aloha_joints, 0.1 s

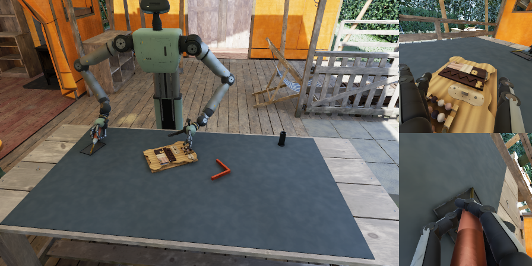R joints 14 70 -95 104 51 -27 103, 394 -400 55, 80 -4 -60, 46 -60 65, 24, tips 0 -12 143, 23 -10 142, 0 30 147, -23 -3 145. L joints -15 48 -44 98 14 20 118, 420 161 94, 74 -64 -21, -65 -76 0, 126, tips 0 76 145, 23 -102 130, 0 -74 147, -23 -102 129. Torso joints 860. Base. Camera 1806 425 987, -85 -7 -52, -8 100 0
[-0.267, 0.836, -0.761, 1.707, 0.240, 0.355, 2.065, 1.00, 0.000, 0.076, 0.145, 0.023, -0.102, 0.130, 0.000, -0.074, 0.147, -0.023, -0.102, 0.129, 0.251, 1.224, -1.661, 1.822, 0.883, -0.478, 1.791, 0.19, 0.000, -0.012, 0.143, 0.023, -0.010, 0.142, 0.000, 0.030, 0.147, -0.023, -0.003, 0.145, 0.860, 0.000, 0.000, 0.000]

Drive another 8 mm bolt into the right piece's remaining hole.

[-0.267, 0.836, -0.761, 1.707, 0.239, 0.355, 2.065, 1.00, 0.000, 0.076, 0.145, 0.023, -0.103, 0.128, 0.000, -0.074, 0.147, -0.023, -0.102, 0.129, 0.244, 1.241, -1.635, 1.829, 0.837, -0.450, 1.977, 0.08, 0.000, 0.010, 0.131, 0.023, -0.009, 0.143, 0.000, -0.003, 0.135, -0.023, -0.004, 0.145, 0.860, 0.000, 0.000, 0.000]
